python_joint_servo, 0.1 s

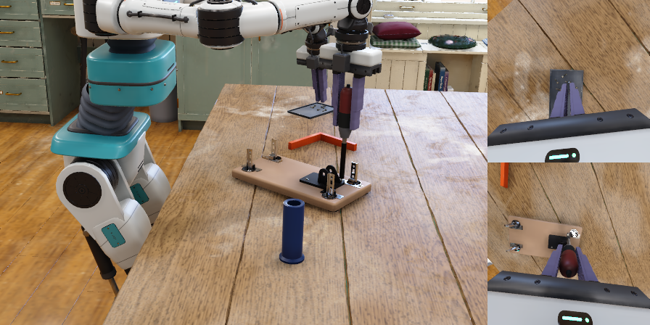R joints 91 33 -86 68 -91 93 -20, 579 -232 173, 1 2 -100, 82 -57 0, 33. L joints 58 53 -63 83 -123 87 -94, 537 426 44, 13 22 -97, 87 -50 0, 7. Torso joints 341. Base. Camera 485 -1640 619, -9 93 -36, 100 10 1
right.servo_j([1.581, 0.575, -1.499, 1.195, -1.584, 1.631, -0.342])
right.gripper.move(0.033)
left.servo_j([1.018, 0.927, -1.096, 1.441, -2.149, 1.525, -1.642])
left.gripper.move(0.007)
torso.move(0.341)
base.move(0.000, 0.000, 0.000)

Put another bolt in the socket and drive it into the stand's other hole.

right.servo_j([1.580, 0.582, -1.499, 1.212, -1.585, 1.629, -0.334])
right.gripper.move(0.000)
left.servo_j([1.018, 0.927, -1.096, 1.442, -2.149, 1.525, -1.642])
left.gripper.move(0.009)
